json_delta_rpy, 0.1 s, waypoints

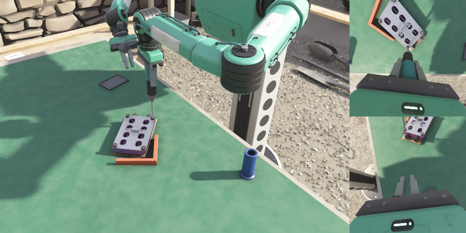R 417 -241 878, 11 63 -77, 99 -16 0, 14. L 478 37 958, 0 0 -100, -16 -99 0, 34. Base. Camera 975 887 1527, -46 -66 -59, -82 57 0

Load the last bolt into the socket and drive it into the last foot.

{"right": {"position": {"x": 0.0, "y": 0.9, "z": -0.1}}, "left": {"position": {"x": -0.3, "y": 0.2, "z": -3.3}, "rotation": {"roll": 0.2, "pitch": 0.2, "yaw": 0.0}, "grip": 0.22}, "base": {"forward": 0.1, "left": 0.1, "turn_left": 0.0}}
